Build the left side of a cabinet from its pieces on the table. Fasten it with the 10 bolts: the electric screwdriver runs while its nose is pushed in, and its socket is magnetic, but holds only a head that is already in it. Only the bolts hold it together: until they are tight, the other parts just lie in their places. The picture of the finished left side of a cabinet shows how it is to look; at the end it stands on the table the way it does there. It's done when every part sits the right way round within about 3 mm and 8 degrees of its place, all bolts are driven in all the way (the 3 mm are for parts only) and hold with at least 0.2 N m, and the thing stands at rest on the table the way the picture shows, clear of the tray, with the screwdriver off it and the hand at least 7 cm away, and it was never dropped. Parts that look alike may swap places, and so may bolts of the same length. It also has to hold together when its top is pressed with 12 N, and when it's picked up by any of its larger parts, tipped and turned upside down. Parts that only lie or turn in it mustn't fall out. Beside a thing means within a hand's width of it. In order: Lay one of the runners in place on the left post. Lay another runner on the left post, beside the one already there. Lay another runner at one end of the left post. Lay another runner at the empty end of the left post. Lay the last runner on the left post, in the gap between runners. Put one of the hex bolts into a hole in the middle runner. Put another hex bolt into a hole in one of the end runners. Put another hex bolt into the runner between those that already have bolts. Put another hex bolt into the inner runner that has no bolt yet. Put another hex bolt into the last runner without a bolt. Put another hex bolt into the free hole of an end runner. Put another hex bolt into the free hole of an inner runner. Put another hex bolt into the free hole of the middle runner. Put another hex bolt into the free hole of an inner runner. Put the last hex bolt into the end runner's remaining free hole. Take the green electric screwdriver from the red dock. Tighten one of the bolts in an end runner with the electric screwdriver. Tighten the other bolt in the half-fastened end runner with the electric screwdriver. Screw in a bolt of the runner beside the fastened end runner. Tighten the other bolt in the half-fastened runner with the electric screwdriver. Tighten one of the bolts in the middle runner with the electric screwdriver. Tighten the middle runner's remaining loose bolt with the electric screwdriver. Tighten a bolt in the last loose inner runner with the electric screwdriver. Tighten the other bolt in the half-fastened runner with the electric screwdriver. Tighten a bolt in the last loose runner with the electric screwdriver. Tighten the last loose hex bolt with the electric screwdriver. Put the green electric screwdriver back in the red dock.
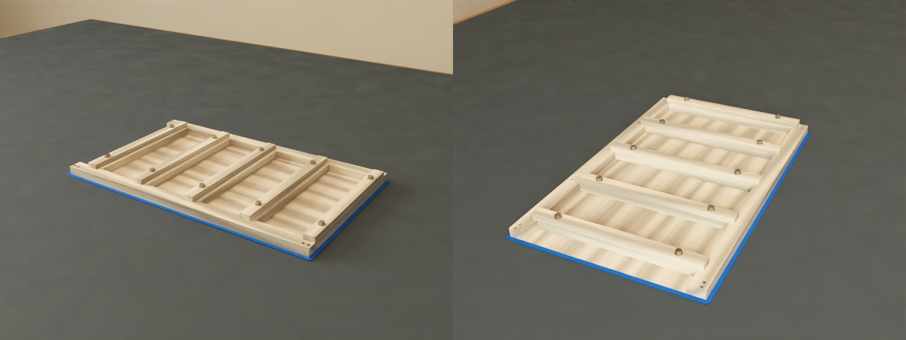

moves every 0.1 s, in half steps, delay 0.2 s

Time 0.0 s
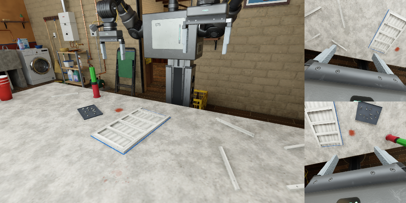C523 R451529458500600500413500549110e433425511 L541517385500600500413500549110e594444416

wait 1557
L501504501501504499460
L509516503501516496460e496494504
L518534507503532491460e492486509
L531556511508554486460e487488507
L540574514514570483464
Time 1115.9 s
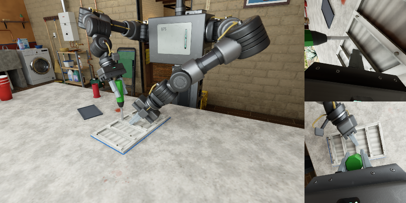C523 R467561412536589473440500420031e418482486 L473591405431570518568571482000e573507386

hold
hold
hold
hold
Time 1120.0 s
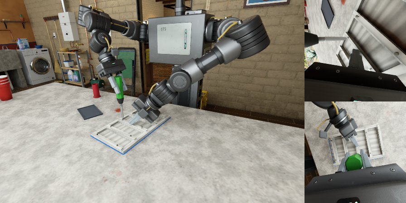C523 R467556411536589473440500420031e419479486 L473590405432571519568571482000e573506386

R568496440 L546490559
R579496449e569500447 L541504555
R578498461 L529516539
R562498477 L516526524
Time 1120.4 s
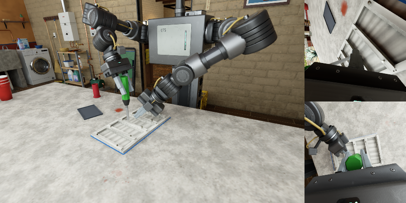C523 R477554400536589474440501420031e431479477 L479587413432571518568571482000e578503385

R538500487 L506526511
R517498494 L500518503
L499508501
R499498501
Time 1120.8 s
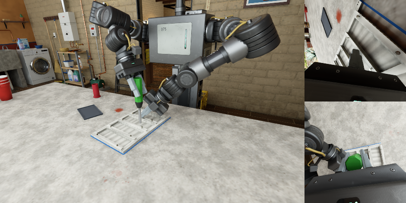C523 R490554394536590473440500420031e440479470 L484591419432571518568571482000e580506385

hold
hold
hold
hold
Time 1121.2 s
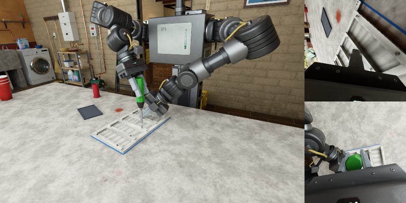C523 R491554394536589473440500420031e441479469 L484591419431570518568571482000e580507385

hold
hold
hold
hold
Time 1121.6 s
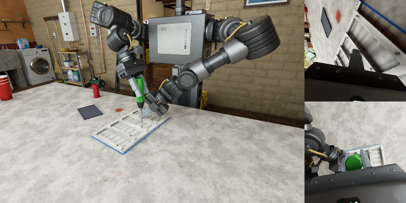C523 R491554394536589473440500420031e441479470 L484591419431570518568571482000e580507385

hold
hold
hold
hold
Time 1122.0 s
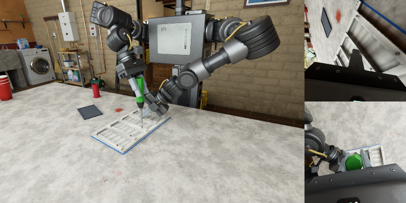C523 R490554394536589473440500420031e441479470 L484591419431570518568571482000e580507385

hold
hold
hold
hold
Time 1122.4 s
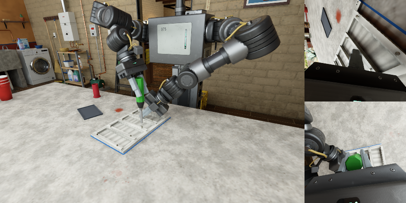C523 R490554394536589473440500420031e441479470 L484591419431570518568571482000e580507385

hold
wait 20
R499506501
R497516500
R497520500
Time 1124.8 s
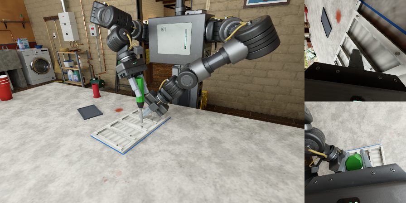C523 R490554394536589473440500420031e441479470 L484591419431570518568571482000e580507385

R497516500
R500510500
R500506500
R500504500
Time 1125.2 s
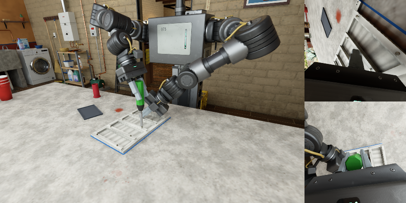C523 R490557394536589473440500420031e441482469 L484591419431570518568571482000e580507385

R500502500
R501500501
hold
hold
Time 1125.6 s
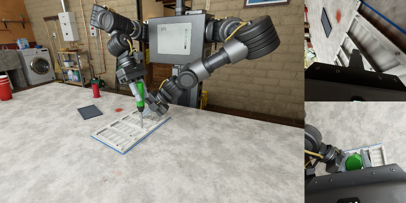C523 R490558394536589473440500420031e441482469 L484591419431570518568571482000e580507385

hold
R500502500
R500506500
R500510500
R499514499
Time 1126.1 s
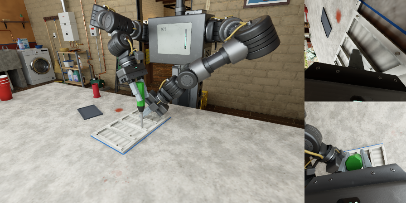C523 R491558394536590473440500420031e441482469 L484591419431570518568571482000e580507385

R499514499
hold
hold
hold
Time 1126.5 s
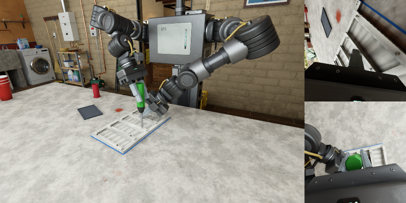C523 R491559394536590473440500420031e441483469 L484591419431570518568571482000e580507385

R499510499
hold
hold
R499508501
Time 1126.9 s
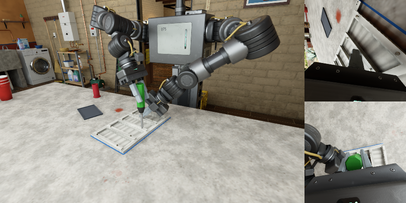C523 R491560394536590473440500420031e441483469 L484591419431570518568571482000e580507385

hold
R499508499
R499508499
hold
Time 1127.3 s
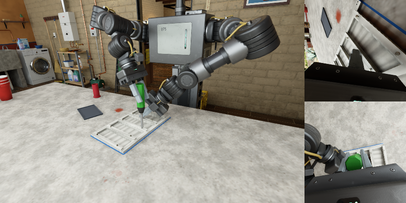C523 R491560394536589473440500420031e440483469 L484591419431570518568571482000e580507385

R499508499
hold
hold
R497510500
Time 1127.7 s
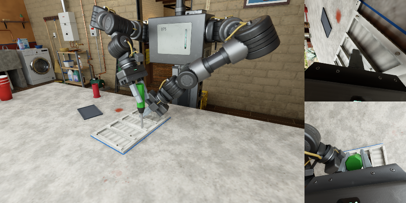C523 R491560394536589473440500420031e441484469 L484591419431570518568571482000e580507385

hold
hold
hold
R499510499
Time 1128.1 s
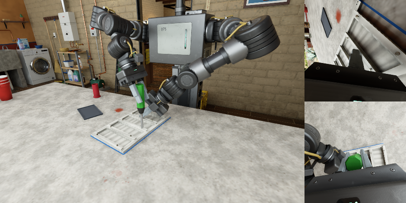C523 R491560394536589473440500420031e440484469 L484591419431570518568571482000e580507385

hold
hold
hold
hold
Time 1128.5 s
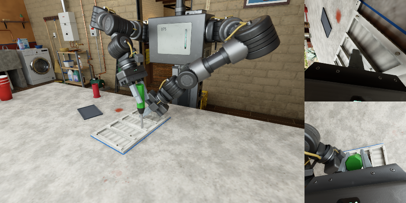C523 R491560394536589473440500420031e441484469 L484591419431570518568571482000e580507385

hold
hold
R499510499
hold
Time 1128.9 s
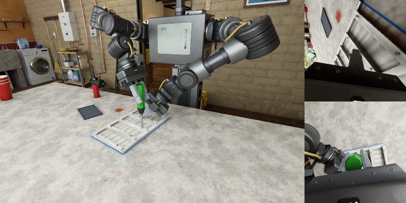C523 R491560394536589473440500420031e441484469 L484591419431570518568571482000e580507385

hold
hold
hold
R497510500
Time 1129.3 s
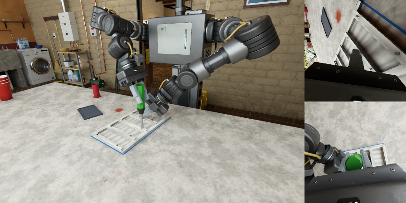C523 R491560394536589473440500420031e441484469 L484591419431570518568571482000e580507385

hold
hold
hold
hold
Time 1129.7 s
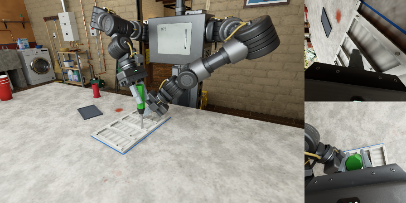C523 R491561394536589473440500420031e440484469 L484591419431570518568571482000e580507385

R499510499
hold
hold
hold
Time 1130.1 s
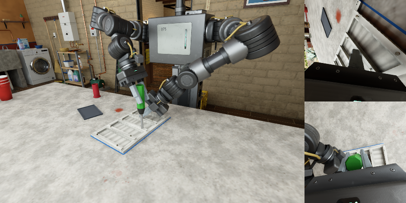C523 R491561394536589473440500420031e441484469 L484591419431570518568571482000e580507385

hold
hold
R499510499
hold
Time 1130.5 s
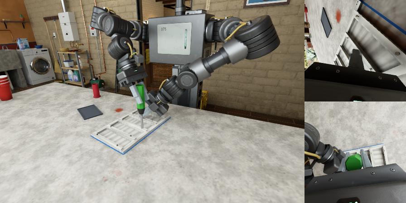C523 R491561394536589473441500420031e441484469 L484591419431570518568571482000e580507385

hold
hold
hold
hold
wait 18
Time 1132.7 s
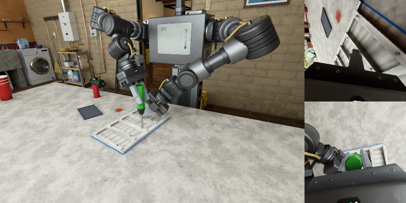C523 R491561394536589473440500420031e441484469 L484591419431570518568571482000e580507385

hold
hold
hold
hold
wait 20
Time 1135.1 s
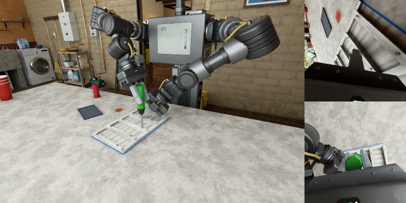C523 R491561394536589473440500420031e441484469 L484591419431570518568571482000e580507385

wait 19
R499506499
R499502499
R499496499
R499488499
R496478501e497480506
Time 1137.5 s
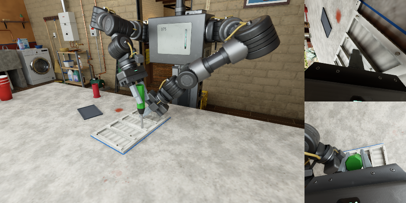C523 R491560394536589473440500420031e441484469 L484591419431570518568571482000e580507385

R492468509
R480468523
R466480543
R454488561
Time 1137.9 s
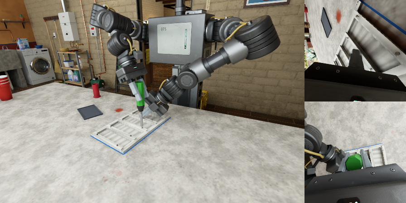C523 R490557394536589473440500420031e440481470 L484591419431570518568571482000e580507385

R451494581e423486561
R455496594
R468496601
R481496591
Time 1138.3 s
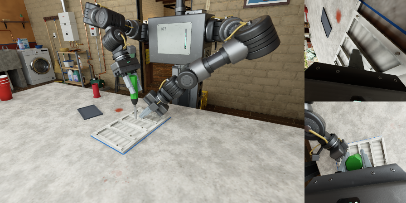C523 R483554406536589473440500420031e428478478 L484591419431570518568571482000e580507385

R489498568
R493500541
R496500518
L500508500
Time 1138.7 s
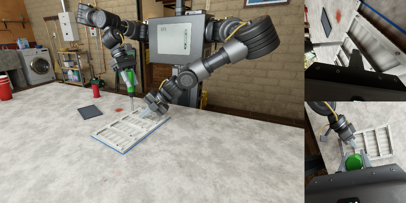C523 R478553423536589473440500420031e416477490 L484591419431570518568571482000e580507385

R500500500
hold
hold
hold
hold
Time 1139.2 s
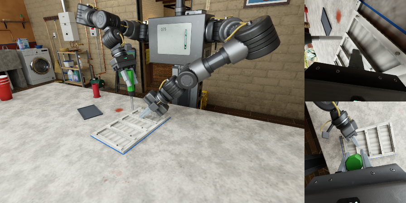C523 R477554426536589473440500420031e415477492 L484591419431570518568571482000e580507385

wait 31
R499506499e500498500
R496514499
R496518499
R497516500
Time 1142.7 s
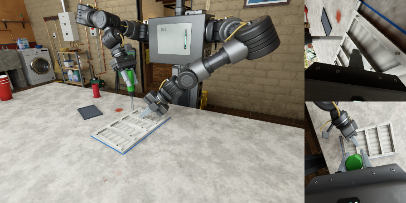C523 R477554426536589473440500420031e415477492 L484591419431570518568571482000e580507385

R499512499
R499508499
R500504500
hold
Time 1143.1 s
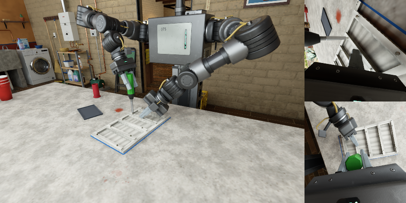C523 R477558426536589473440500420031e414479491 L484591419431570519568571482000e580507385

R500500503
R500502503
hold
hold
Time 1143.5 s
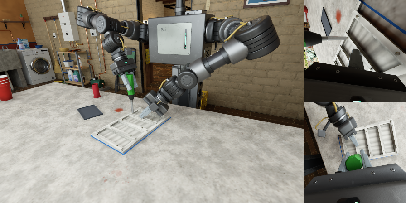C523 R477558426536589473440500420031e414480491 L484591419431570518568571482000e580507385

R500504500
R500508500
R500512500
R500514500
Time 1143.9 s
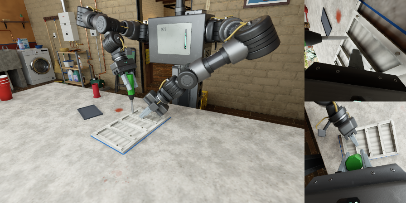C523 R477558426536589473440500420031e414480491 L484591419431570518568571482000e580507385

hold
R499510499
R497510500
R499510499
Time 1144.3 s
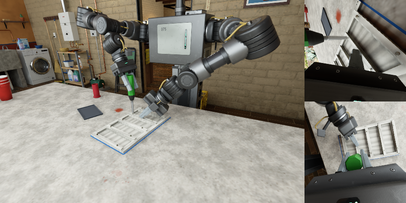C523 R477559426536589473440500420031e414481491 L484591419431570518568571482000e580507385

R499510499
hold
hold
hold
